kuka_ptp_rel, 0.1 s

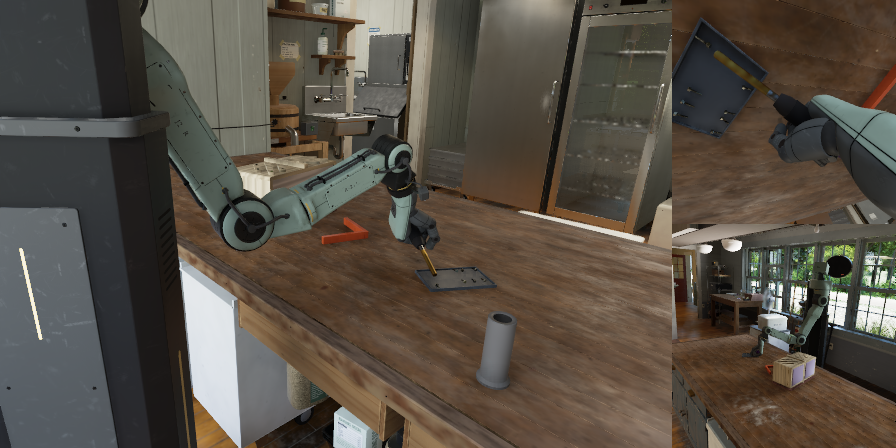R joints 63 22 92 10 -84 -158, 391 -592 53, 31 -84 -44, 20 51 -84, 0, tips 44 76 123, 27 49 78, 7 48 78, -14 45 71. Torso joints 569. Base. Camera -622 -312 425, 95 -3 -32, -3 -100 2

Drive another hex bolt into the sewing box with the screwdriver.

PTP_REL {A1 -0.36, A2 -1.07, A3 0.96, A4 -0.97, A5 2.01, A6 0.32}
